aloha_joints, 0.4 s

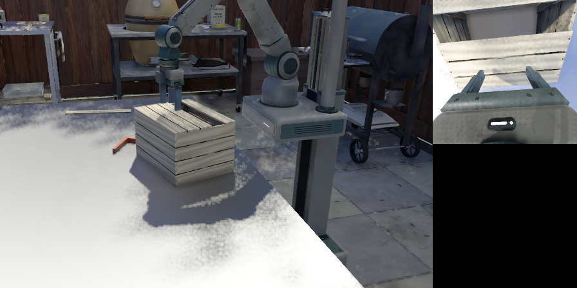R joints -10 29 10 98 -6 54 7, 552 160 236, 0 1 -100, -27 96 1, 92. Torso joints 529. Base. Camera 855 1555 662, -30 -88 -37, -95 31 2
[-0.177, 0.501, 0.179, 1.708, -0.104, 0.945, 0.114, 0.84, 0.529, 0.000, 0.000, 0.000]

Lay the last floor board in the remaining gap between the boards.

[-0.072, 0.444, 0.158, 1.761, -0.088, 0.893, 0.020, 0.64, 0.529, 0.000, 0.000, 0.000]
